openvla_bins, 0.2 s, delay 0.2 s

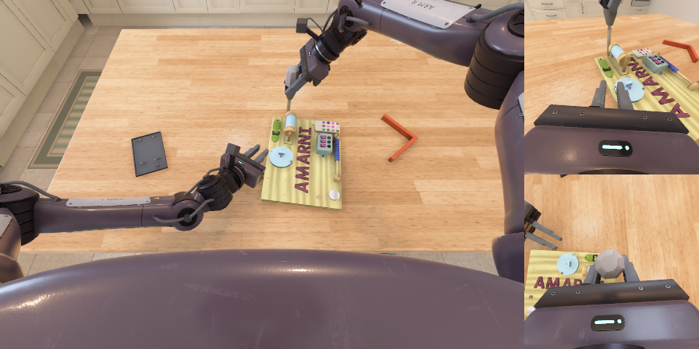R 79 -255 678, -57 38 73, 0 -89 46, 34. L -4 -68 680, 50 -53 69, 84 48 -25, 19. Base. Head 0 62. Camera 638, 0 -47 -88

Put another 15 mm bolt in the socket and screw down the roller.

128 128 129 128 128 128 0 136 143 128 112 119 135 22 128 128 128 128 128
